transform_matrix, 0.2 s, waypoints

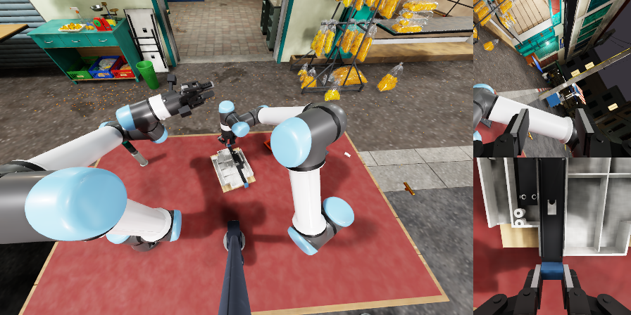R 557 6 66, 0 1 -100, -31 95 1, 20. L 421 64 524, 35 -93 10, -46 -8 88, 50. Camera -89 -5 852, 56 -4 -83, -6 -100 0
right matrix: -0.952 -0.305 0.004 0.557 -0.305 0.952 0.007 0.006 -0.006 0.006 -1.000 0.066; gripper: 0.020
left matrix: 0.816 -0.460 0.349 0.421 0.354 -0.080 -0.932 0.064 0.457 0.884 0.098 0.524; gripper: 0.050

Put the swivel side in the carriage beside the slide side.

right matrix: -0.952 -0.306 0.003 0.557 -0.306 0.952 0.007 0.006 -0.005 0.006 -1.000 0.059; gripper: 0.000
left matrix: 0.819 -0.460 0.344 0.421 0.353 -0.070 -0.933 0.064 0.453 0.885 0.105 0.524
